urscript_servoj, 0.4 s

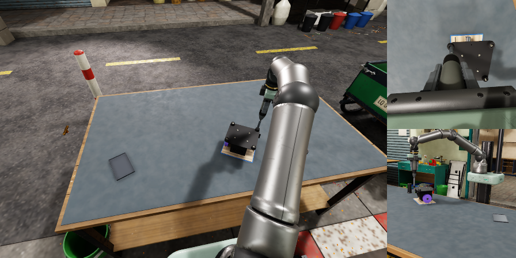R joints 33 55 8 52 -7 73 -86, 640 -338 268, 0 0 -100, -87 50 0, 35. Torso joints 587. Base. Camera 12 135 841, 69 -13 -71, -18 -98 0
servoj([0.5755, 0.9667, 0.1417, 0.9116, -0.1187, 1.2713, -1.5070])
rq_move(173)
set_torso([0.587])
set_base([0.000, 0.000, 0.0000])

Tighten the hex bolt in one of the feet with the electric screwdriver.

servoj([0.5756, 0.9644, 0.1419, 0.9126, -0.1186, 1.2723, -1.5069])
rq_move(195)
